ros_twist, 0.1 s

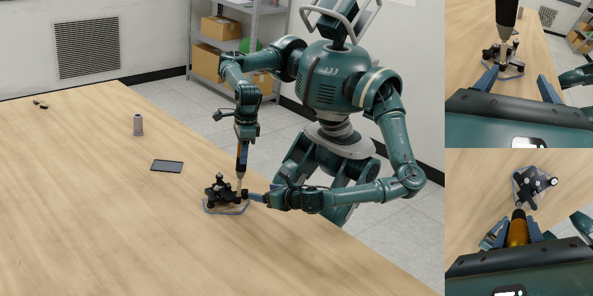R 506 75 208, 0 0 -100, -50 -87 0, 34. L 462 140 99, 0 -93 -37, -100 0 0, 80. Base. Camera 1401 1041 948, -57 -67 -48, -78 62 6

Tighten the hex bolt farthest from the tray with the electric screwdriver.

right_twist: {linear: {x: 0.000, y: 0.000, z: 0.000}, angular: {x: 0.00, y: 0.00, z: 0.00}}
right_gripper: {position: 0.001}
left_twist: {linear: {x: 0.000, y: 0.000, z: 0.000}, angular: {x: 0.00, y: 0.00, z: 0.00}}
left_gripper: {position: 0.080}
cmd_vel: {linear: {x: 0.000, y: 0.000}, angular: {z: 0.00}}
